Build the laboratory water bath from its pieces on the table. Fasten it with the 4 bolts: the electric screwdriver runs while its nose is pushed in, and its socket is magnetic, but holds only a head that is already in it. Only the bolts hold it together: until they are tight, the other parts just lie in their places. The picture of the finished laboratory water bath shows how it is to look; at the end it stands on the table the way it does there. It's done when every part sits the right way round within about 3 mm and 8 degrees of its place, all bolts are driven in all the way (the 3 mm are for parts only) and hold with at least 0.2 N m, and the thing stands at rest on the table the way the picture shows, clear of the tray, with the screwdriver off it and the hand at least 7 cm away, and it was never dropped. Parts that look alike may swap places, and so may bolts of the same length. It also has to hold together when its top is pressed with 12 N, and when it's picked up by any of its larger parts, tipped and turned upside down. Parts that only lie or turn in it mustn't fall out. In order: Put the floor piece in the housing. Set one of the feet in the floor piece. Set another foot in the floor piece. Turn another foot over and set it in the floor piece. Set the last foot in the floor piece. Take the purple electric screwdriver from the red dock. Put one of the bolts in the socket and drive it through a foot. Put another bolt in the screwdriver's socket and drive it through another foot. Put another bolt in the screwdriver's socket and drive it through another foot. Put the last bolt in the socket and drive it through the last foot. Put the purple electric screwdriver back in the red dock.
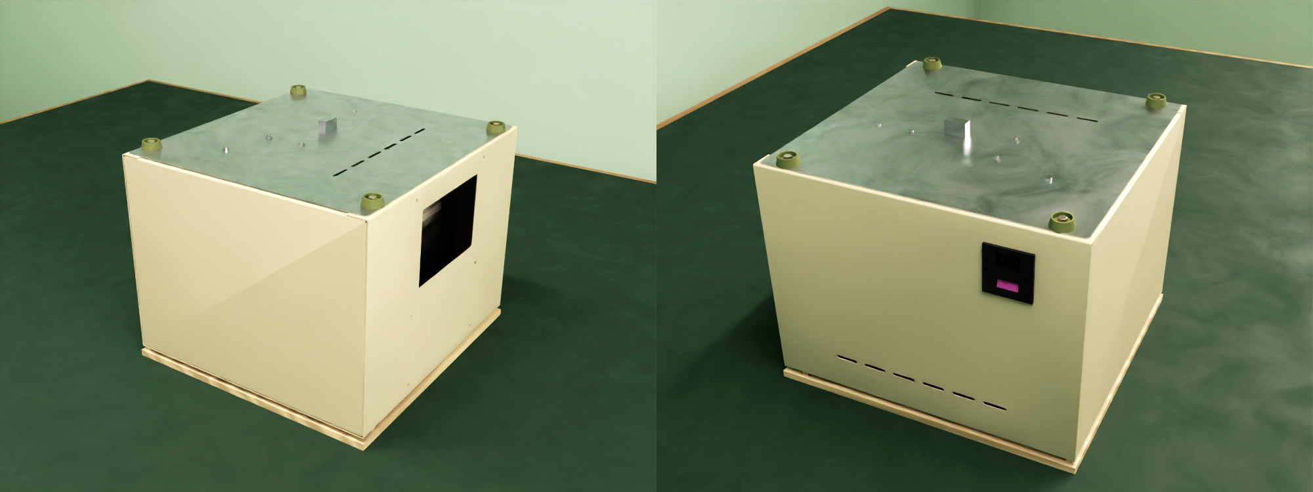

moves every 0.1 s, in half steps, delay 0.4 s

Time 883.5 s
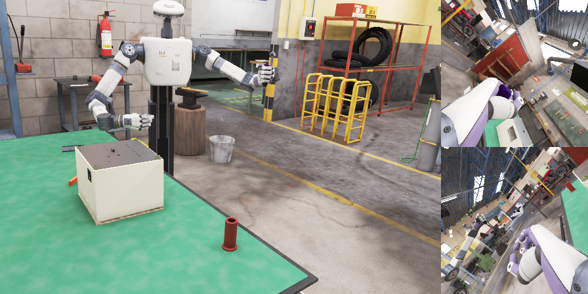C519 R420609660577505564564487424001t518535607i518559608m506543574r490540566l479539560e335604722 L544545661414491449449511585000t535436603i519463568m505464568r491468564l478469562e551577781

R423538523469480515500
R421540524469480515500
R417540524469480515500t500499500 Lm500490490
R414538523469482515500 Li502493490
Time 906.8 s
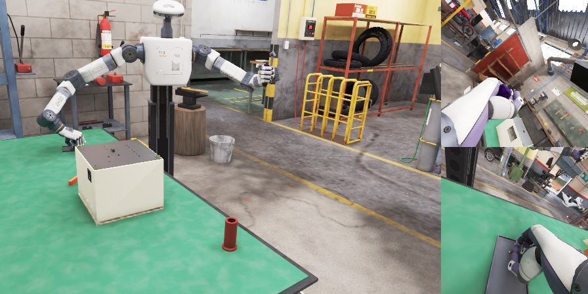C519 R322663686510598516598487517000t518538606i519551608m507544568r490541560l478540555e302583741 L544545661414491449449511585000t535436603i520463568m505464568r491468564l478470561e551577781

Rt500497501
Li502493490
Rt499495502i499503501
Rt499495502i499502500
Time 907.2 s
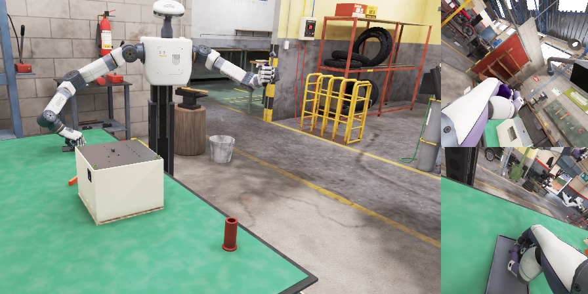C519 R322664686510598516598488517000t518538604i519552608m507544569r490541560l478540555e302583741 L544545661414491449449511585000t535436603i520463568m505464568r491468564l478470561e551577781

Rt499494502 Lm501490490
Rt499495503
Rt499495503
Rt499495503 Li501492491
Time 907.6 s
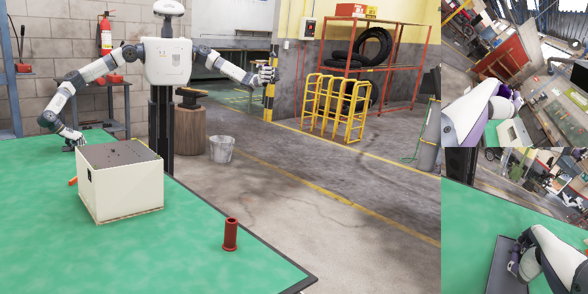C519 R322664686510598516598488517000t518536604i519555608m507544569r490541560l478540555e302583741 L544545661414491449449511585000t535436603i520463568m505464568r491468564l478470561e551577781

hold
Lm499491490l501491486
hold
Rt499495503
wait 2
Rt499495503 Li500493490
hold
Ll500492486
R498504501 Ll499489485
R497502499
R496502500t499495502e497494497
R491502504
R492504506t499496500
R495508504t500497500 Li501492491
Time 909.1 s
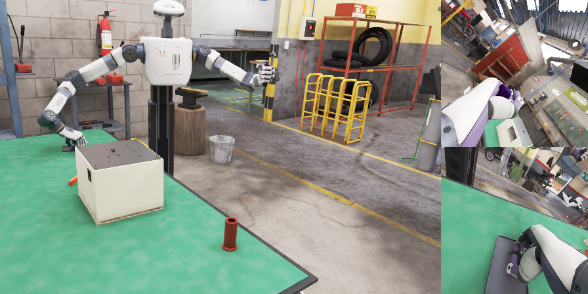C519 R322663686510598516598488517002t518533606i519556608m507544569r490541560l478540555e302583741 L544545661414491449449511585000t535436603i520463568m505464568r491468564l478469561e551577781

Rt500499499
hold
hold
hold
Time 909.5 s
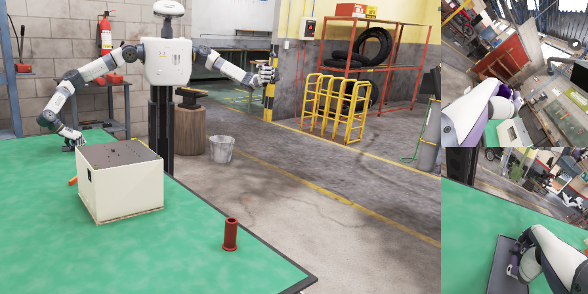C519 R321663686510598516598488517003t517531605i519556608m507544569r490541560l478540555e301581741 L544545661414491449449511585000t535436603i520463568m505464568r491468564l478469561e551577781

R499506503t501499500
hold
hold
Li502493490
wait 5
Lr498489489
Rt501499501 Ll499489485
R499502503 Li501493490m500490490
R499500503
R498500505
R496500506
R497502503
R498504501t500499500
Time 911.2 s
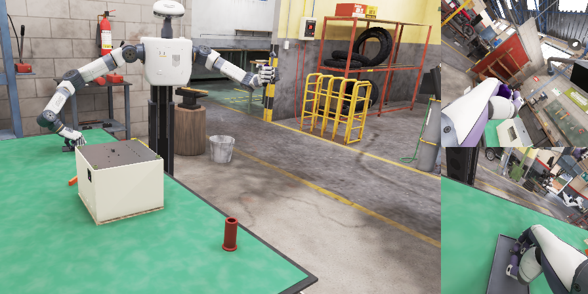C519 R321663686509598516598488517004t517531604i519556608m507544569r490541560l478540555e301582741 L544545661414491449449511585000t535436603i520463568m505464568r490468564l478469561e551577781

Li500492491
hold
Lr499489489
hold
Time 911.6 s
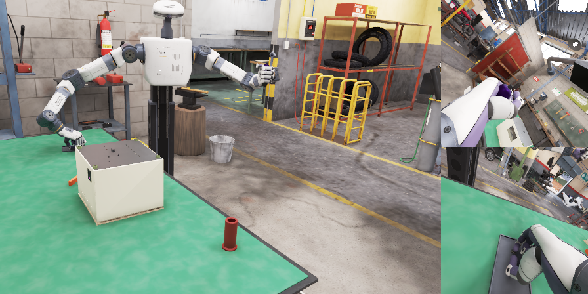C519 R321663687510598516598488517004t518531604i519556608m507544569r490541560l478540555e301581741 L544545661414491449449511585000t535436603i520463568m505464568r490468564l478469561e551577781

hold
hold
Rt499499500 Li501493490
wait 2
Rt499499501
hold
Rt498498502i500499500m500500503r500500502l500499502
Rt500501503i501495500m500499506r500499506l500499505
Rt500502503
Rt500503502 Li502493490
R501506502t500504501
Rt500504501
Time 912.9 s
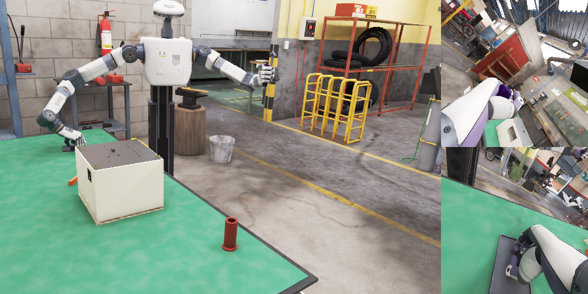C519 R321663687509598516598488517003t517531604i519554608m507544571r491541563l478539557e301581741 L544545661414491449449511585000t535436603i520463568m505464568r491468564l478469561e551577781

Rt500504501
Rt500504501
Lr499489489
Rt500499500i500497498m500500499r500500499l501500499 Li501492491
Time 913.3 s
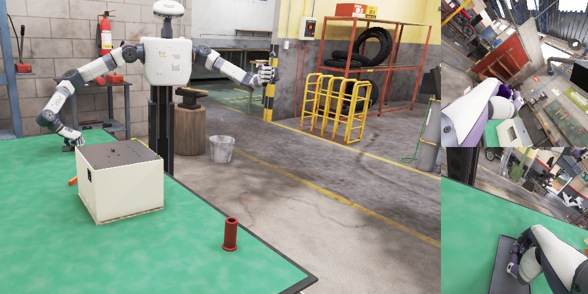C519 R320663687509598516598488517000t518535605i520551608m507543574r491540566l478539560e301581741 L544545661414491449449511585000t535436603i520463568m505464568r491468564l478469561e551577781

Rt500499500m500500497r500500497l501500497
hold
Rm500500497r500500497
Rt500501500m500500497l500501498
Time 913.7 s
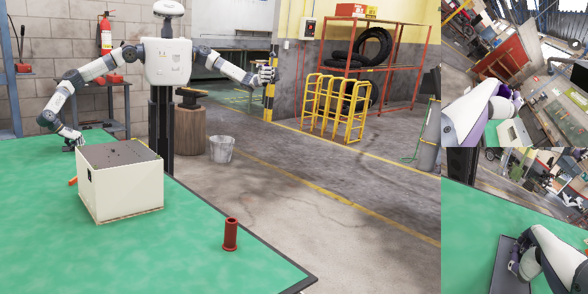C519 R320663687510598516598488517000t518538606i519552608m507543574r491540566l478539560e301581741 L544545661414491449449511585000t535436603i520463568m505464568r491468564l478469561e551577781

Rr499501498
Rm500500498
R500504500l500500499
R500500500r500501499 Li500493490
R501494502
R499488503
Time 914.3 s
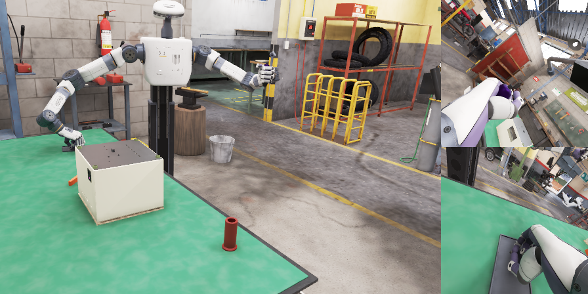C519 R321663687510598516598488517000t518537605i519551608m507543569r490541561l479540556e301581741 L544545661414491449449511585000t535436603i520463568m505464568r491468564l478469561e551577781

R498480501
R498476501
R500474500
R500480500
hold
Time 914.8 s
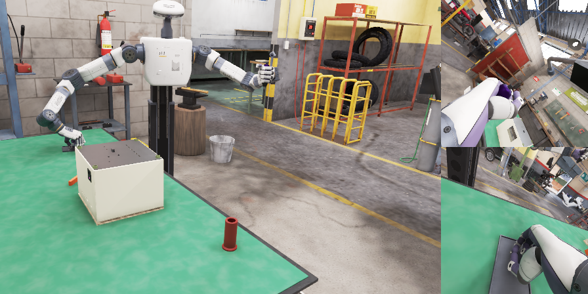C519 R320662687510598516598487517000t518537606i519550607m507543569r490541561l479540555e300580742 L543545661414491449449511585000t535436603i520463568m505464568r491468564l478469561e551577781

Li501493490
hold
hold
hold
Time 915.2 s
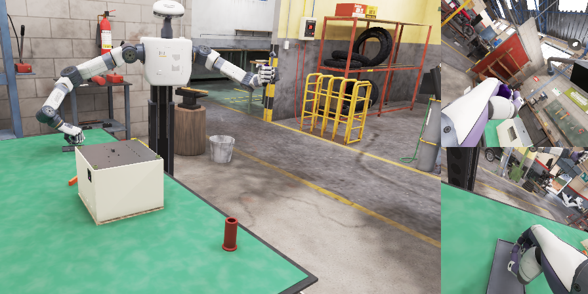C519 R321658687510598516598488517000t518537606i519550607m507543568r490541561l479540555e299577742 L544545661414491449449511585000t535436603i520463568m505464568r491468564l478469561e551577781

hold
hold
hold
Ri500499499 Ll499489486
hold
hold
Rt500502499i500498499 Li502492491
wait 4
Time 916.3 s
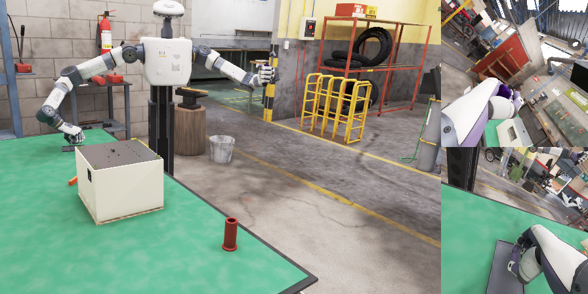C519 R320658687510598516598487517000t518537605i519550607m507543569r490541561l479540555e298577742 L544545661414491449449511585000t535436603i520463568m505464568r491468564l478469562e551577781

hold
Li501493490r499489488
hold
hold
hold
hold
hold
Ll499489485
Li500492491
hold
hold
hold
hold
hold
Li501493490r499489489
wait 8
Li502493490
hold
hold
hold
Lr498489489
hold
hold
Li501492490
hold
hold
hold
hold
Lr499489489
Li501492491
hold
hold
hold
hold
hold
Li500493490
hold
hold
hold
hold
hold
Li501493490
hold
hold
hold
hold
hold
Ll499490484
hold
hold
hold
hold
Li502492491
Lr499489489l500489485
hold
hold
hold
hold
Li501493490
hold
hold
hold
hold
Ll499489485
hold
Li500492491
hold
hold
hold
hold
hold
hold
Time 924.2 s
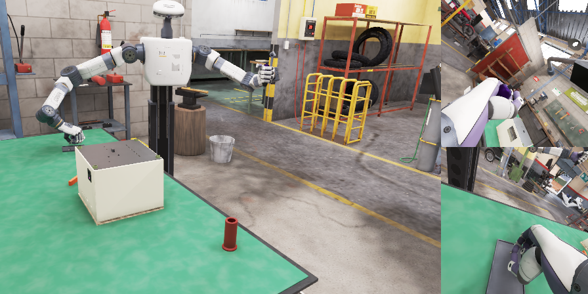C519 R320658687510598516598487517000t518537605i519550608m507543568r490541561l479540555e298577742 L544545661414491449449511585000t535436603i520463568m505464568r491468564l478469562e551577781

Li501493490
hold
hold
hold
hold
hold
hold
hold
hold
Li502493490
Ll499489486
hold
hold
hold
hold
Li501492491
hold
hold
hold
Lr499489488
hold
hold
Li500493490l499489485
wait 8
Li501493490
hold
hold
hold
hold
Lr498489489
hold
hold
Lr499489489
hold
Li502492491
hold
hold
hold
hold
hold
Li501493490
hold
hold
hold
hold
hold
hold
Li500492491
hold
hold
hold
hold
Ll500489485
Li501493490
hold
hold
hold
hold
hold
Ll499489485
hold
Lr499489489
Li502493490
hold
hold
hold
hold
hold
hold
Li501492490
hold
hold
hold
hold
Li500492491
hold
hold
hold
hold
Li501493490
hold
hold
Ll498490485
hold
hold
Ll499489485
hold
hold
Ll500489485
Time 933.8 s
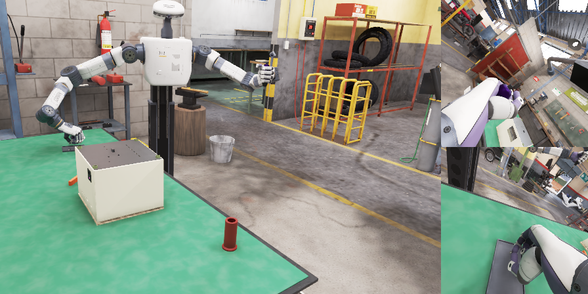C519 R320658687510598516598487517000t518537605i519550608m507543568r490541561l479540555e298577742 L544545661414491449449511585000t535436603i520463568m505464568r491468564l478469561e551577781

Li502493490
hold
hold
hold
hold
hold
hold
Li501492490
hold
hold
hold
hold
Li500492491
hold
Ll499490485
hold
Li501493490
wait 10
Li502493490
hold
hold
Lr498489488
hold
hold
hold
Li501492491l500489485
hold
Lr499489489
hold
hold
Li500493490
hold
hold
hold
hold
hold
hold
hold
Li501493490m499491489l499490484
hold
hold
Lr499489489l499489485
hold
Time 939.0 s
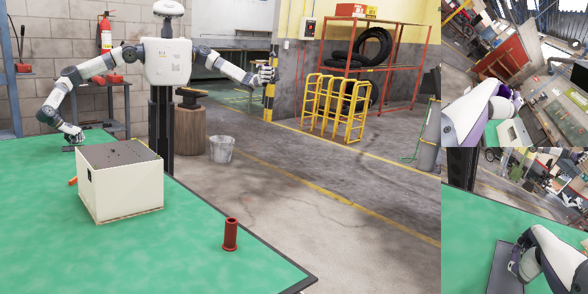C519 R320658687510598516598487517000t518537605i519550608m507543568r490541561l479540555e298577742 L544545661414491449449511585000t535436603i520463568m505464568r491468564l478469561e551577781

Lm500490490
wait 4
Li502492491
hold
hold
hold
Lm500490490l500489485
hold
Li501492491
hold
hold
hold
Ll499489485
hold
hold
hold
Li500493490
hold
hold
hold
R498492501502502499500
R496474502506508500500 Lm500490491
R496448502512514497500
R501424502517522495500 Li501492491
R501408497521526493500e477432501 Ll499489486
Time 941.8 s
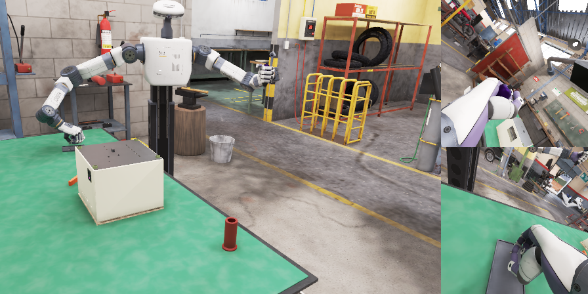C519 R320657687510598516598487516000t518537605i519550608m507543568r490541561l479540555e298577742 L544545661414491449449511585000t535436603i520463568m505464568r491468564l478470561e551577781

R500398494524530495500
R499394492525530492500e484434502
R500396494524530490500e488468518
R499396498523530488500
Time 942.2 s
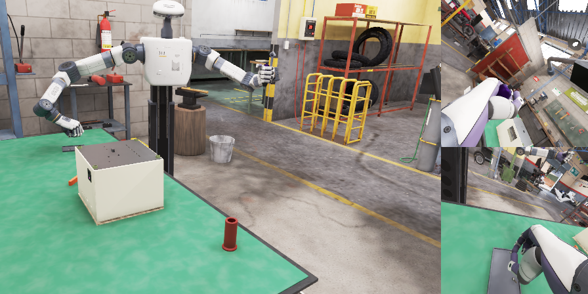C519 R320644687515596525599484502000t518537605i519550608m507543568r490541561l479540555e294567743 L543545661414491449449511585000t535436603i520463568m505464568r491468564l478469561e551577781

R494396502523530488500 Lm500491490
R493392503525530487500
R494396502525530487500
R496404500523530486500 Li502493490
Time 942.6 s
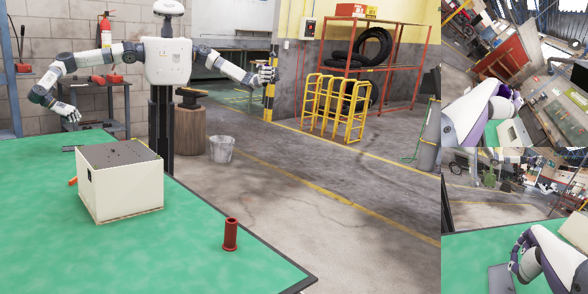C519 R321623686527590536596480479000t518537605i519550607m507543568r490541561l479540555e291558746 L544545661414491449449511585000t535436603i520463569m505464568r491468564l478469562e551577781

R497414499522530485500
R503424497521530483500
R508436494521530483500 Ll499489485
R516446491519530483500
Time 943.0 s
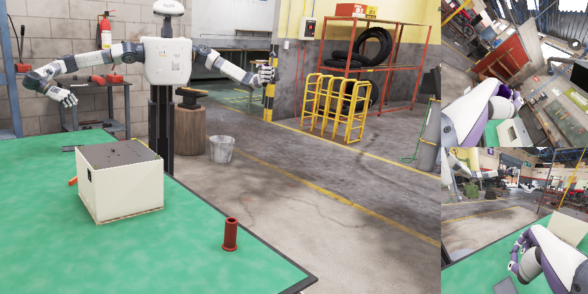C519 R320601686542581542587478456000t518537605i519550607m507543568r490541561l479540555e290562753 L544545661414491449449511585000t535436603i520463568m506464568r491468564l478469562e551577781

R519458488518530482500e502528521 Li501493490
R523468486518530482500
R524478484518530480500
R526486485516530481500e513538525
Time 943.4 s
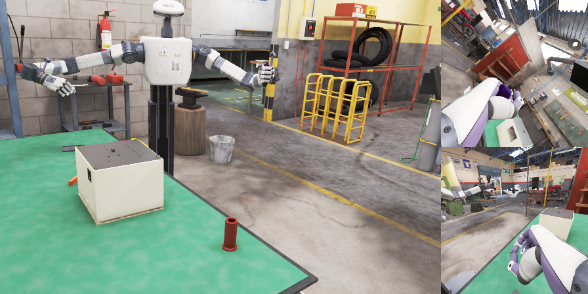C519 R322589686557570542575476438000t518537605i519550607m507543568r490541561l479540555e290564757 L544545661414491449449511585000t535436603i520463568m506464568r491468564l478469562e551577781

R529498486515530479500
R533504486515530479500
R537512485515530479500
R541516483513530479500t500503499
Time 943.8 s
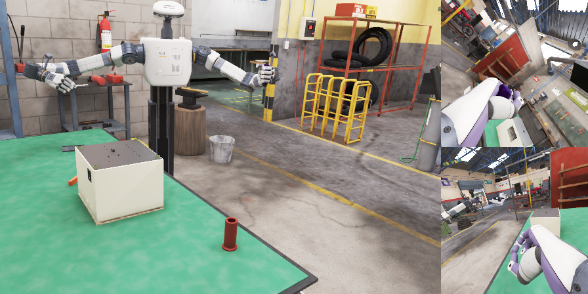C519 R327582682573557537558477422000t518537605i519550607m507543568r490541561l479540555e291569761 L544545661414491449449511585000t535436603i520463568m506464568r491468564l478469562e551577781

R543524484512530478500 Li500493490
R545532484512530478500
R547536483511532478500t500502499
R548540480508532477500 Lm500491489
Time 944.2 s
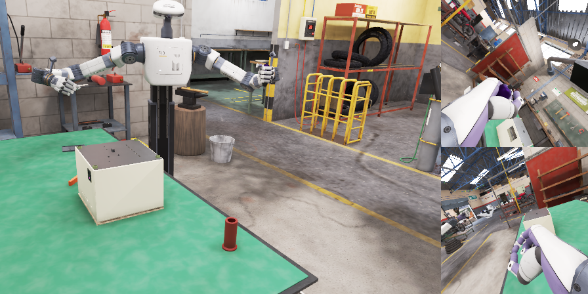C519 R336583678588541524534479408000t518537606i519550607m507543568r490541561l479540555e295578769 L544545661414491449449511585000t535436603i520463568m506464568r491468564l478469562e551577781

R551546481507532475500
R553550480507530475500
R551550481508530477500
R552552479507530475500
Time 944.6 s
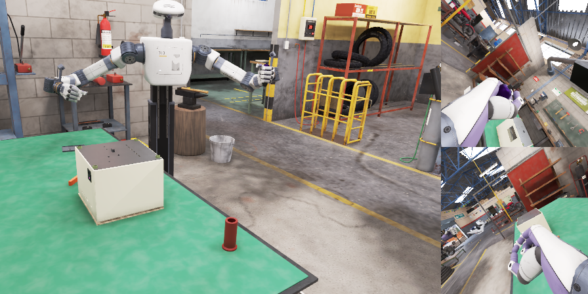C519 R345589674597525507511483402000t517538606i519550607m507543568r490541561l479540555e299587776 L543545661414491449449511585000t535436603i520463568m506464568r491468564l478469562e551577781

R551550477505532474500e556560520
R551550477503532475500 Li501493490
R550548475503530477500
R550548475503530475500 Lm500490490
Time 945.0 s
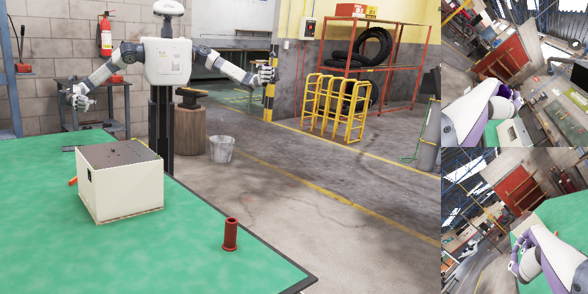C519 R356598669599509488489488401000t517538606i519550607m507543568r490541561l479540555e309599781 L543545661414491449449511585000t535436603i520463568m506464568r491468564l478469562e551577781

R553548476501530476500
R552544479501528476500
R544536482501524480500
R531526487499518487500
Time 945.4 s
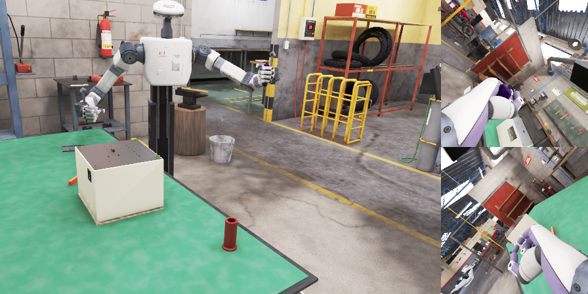C519 R366608663594492467467494406000t517538606i519550607m507543568r490541561l479540555e324612783 L543545661414491449449511585000t535436603i520463568m506464568r491468564l478469562e551577781

R515514494
hold
hold
hold
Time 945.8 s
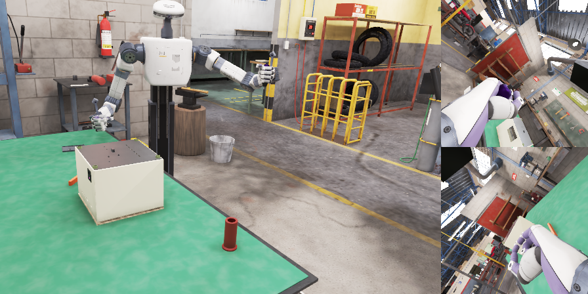C519 R375614659585480452451499413000t517538606i519550607m507543568r490541561l479540555e345622784 L544545661414491449449511585000t535436603i520463568m506464568r491468564l478469562e551577781

hold
Ll500489484
Li502492491 B503501496
B507502490
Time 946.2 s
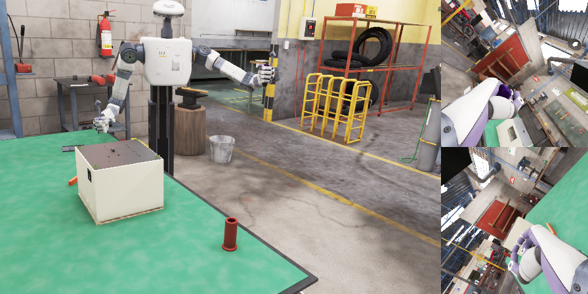C519 R375615658585479451450499413000t517538606i519550607m507543568r490541561l479540555e347623784 L543545661414491449449511585000t535436603i520463568m506464568r491468564l478469562e551577781

B512503483
B516505476
Ll499489485 B521507470
B526509464
Li501493490 B530511458
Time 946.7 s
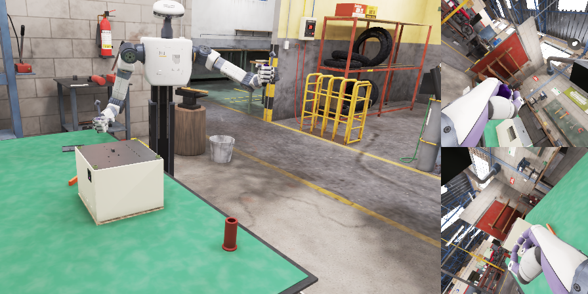C519 R373615658584479450448499414000t517538606i519550607m507543568r490541561l479540555e348623784 L542544657413491451450512586000t535436603i520463568m506464568r491468564l479469561e552577776

B534514453
B538517449
Lm499490490 B542521444
R500500500499500498500 B545525438
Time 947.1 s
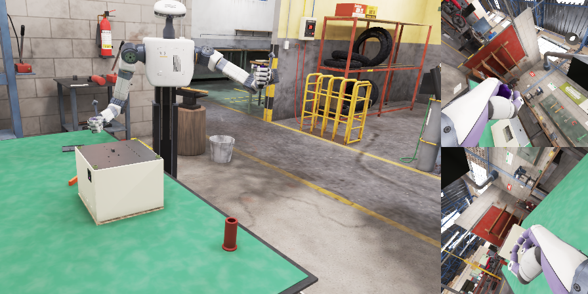C519 R366615655579479442440499420000t517538606i519550607m507543568r490541561l479540555e353623783 L533544638409491460459512590000t535436603i520463568m506464568r491468564l478469561e555577753

Li500492491 B547529435
B550534431
B553538427
B552542426
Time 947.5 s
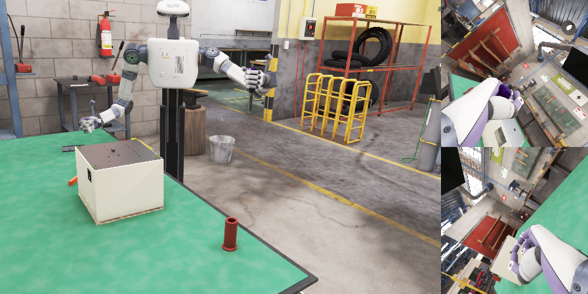C519 R355615651568479430428499430000t517538606i519550607m507543568r490541561l479540555e364623780 L518544608404491475474512596000t535436603i520463568m505464568r491468564l478469561e558577716

B550548424
B550553422
B549556420
Li501493490m500490491 B545559420
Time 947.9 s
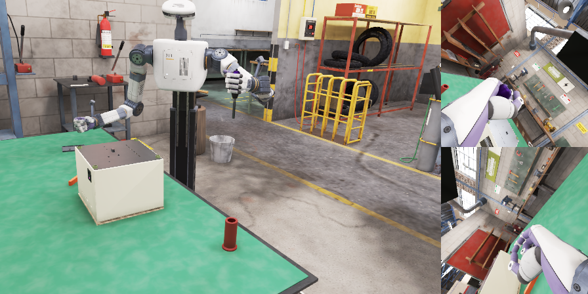C519 R346615650552479417415499447000t517538606i519550607m507543568r490541561l479540555e382623774 L496545573400491496495512599000t535436603i520463568m505464568r491468564l478469561e559577670

B540562420
B537564421
B532563423
B527563425
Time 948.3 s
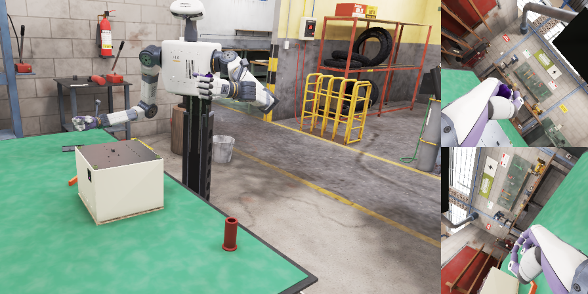C519 R342615653531479407405499468000t517538606i519550607m507543568r490541561l479540555e407623765 L470545543402491519518512598000t535436603i520463568m505464568r491468564l478469561e555577623

B523563425
Li502493491 B518560429
Lm500491490 B514557432
B510552437
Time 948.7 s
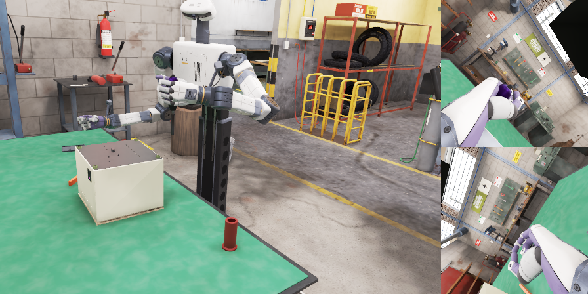C519 R346615660509479403400499491000t517538606i519550607m507543568r490541561l479540555e436623755 L444545524409491541540512591000t535436603i520463568m505464568r491468564l478469561e546577582

B506548441
B503545444
B502541448
Li500493491r498489490 B501535455
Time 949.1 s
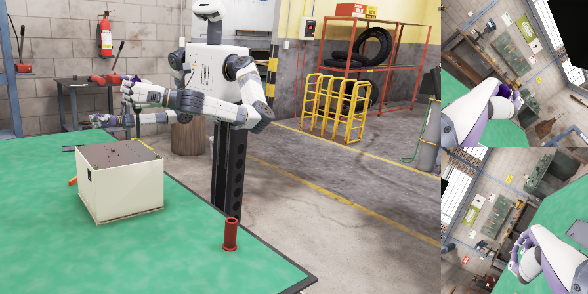C519 R355615670488479403401499512000t517538606i519550607m507543568r490541561l479540555e463623744 L422545516420491560559512580000t535436602i520462568m505464568r491468563l478469561e535577553

B499529460
B498525466
Lm500490491l499489487 B498520472
B498515479
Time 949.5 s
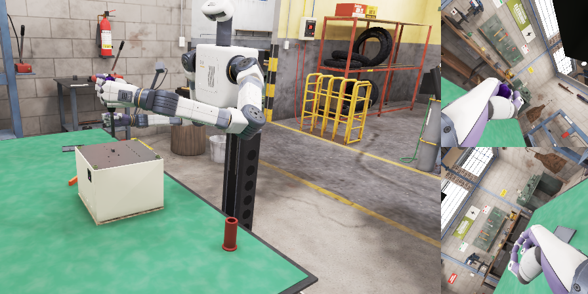C519 R365615680472479406404499528000t517538606i519550607m507543568r490541561l479540555e483623737 L407545517431491572571512570000t535436602i521462568m505464567r491468563l479469561e525577536

B498510485
B499506491
hold
hold
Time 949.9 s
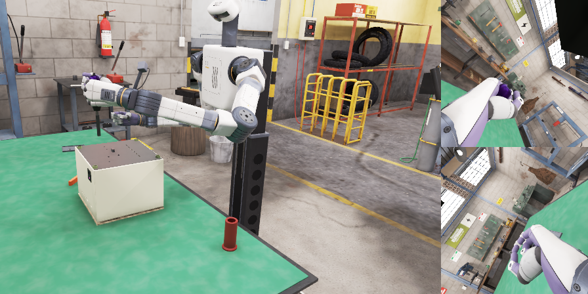C519 R373615687464478409407499537000t517538606i519550607m507543568r490541561l479540555e494623732 L398545520438491578577512562000t535436602i520462568m506464567r491468563l478469561e518577529

Li501493490
hold
Lr499489490
hold
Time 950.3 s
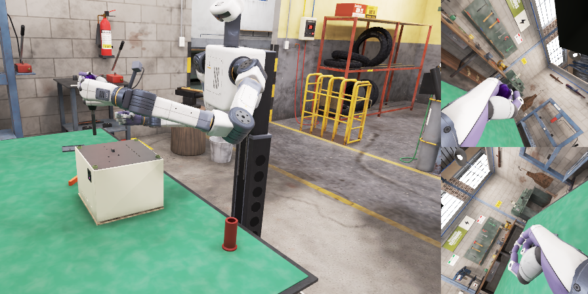C519 R374615689461478410408500540000t517538606i519550607m507543568r490541561l479540555e496623731 L396545522440491579579511561000t535436602i520462568m506464568r491468563l478469561e517577528

hold
hold
hold
Ll498489487
R500500500
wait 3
Ll499489487
hold
hold
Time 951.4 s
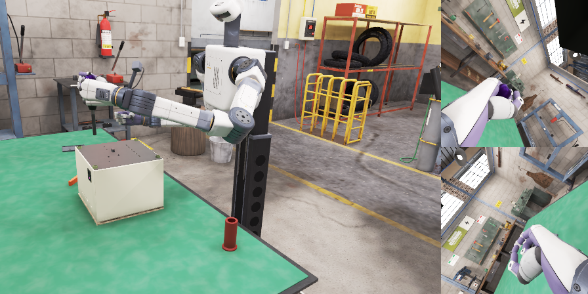C519 R374615689462478410408500540000t517538606i519550607m507543568r490541561l479540555e496623731 L396545522440491579579511561000t535436602i520462568m506464568r491468563l478469561e517577528

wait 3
Rt501502499
hold
hold
Ll500489486
Ri500498500
Lr498489491
hold
Rt500503499 Li501494490
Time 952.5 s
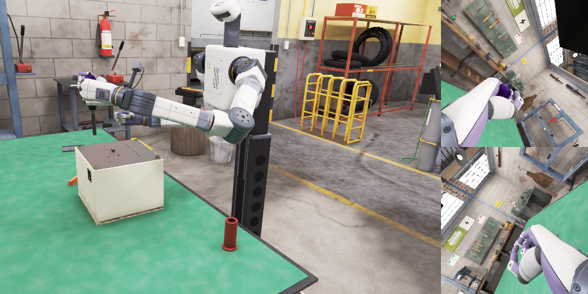C519 R374615689462478410408500540000t518538606i519550607m507543568r490541561l479540555e496623731 L396545522440491579579511561000t535436602i520462568m506464568r491468563l478469561e517577528

hold
Ri501498498 Ll499489487
hold
Lr499489490
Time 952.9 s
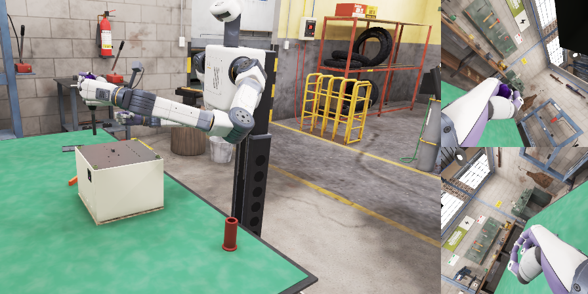C519 R374615689462478410408500540000t518538606i519550608m507543568r490541561l479540555e496623731 L396545522440491579579511561000t535436602i520462568m506463568r491467563l479469561e517577528

hold
hold
hold
hold
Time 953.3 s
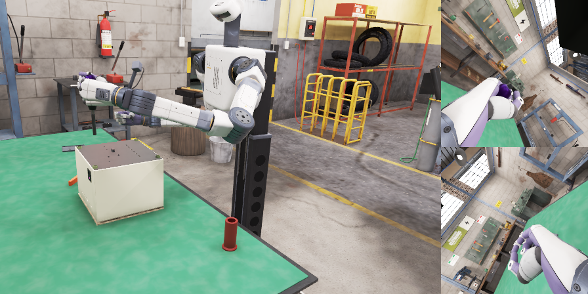C519 R374615689462478410408500540000t518538606i520550608m507543568r490541561l479540555e496623731 L396545522440491579579511561000t535436602i520462568m506463568r490467564l478469561e517577528

hold
Ll498490486
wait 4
Ll499489487
Lm499490491
R501500497500498500500 L500498504
R502502484500492500500 L498500522500506500500
R504506468500486500500 L496500547499512498500l500489486
R507508449500478500500 L495502576499518498500
R511508437500472500500 L494504596498522501500r498490489
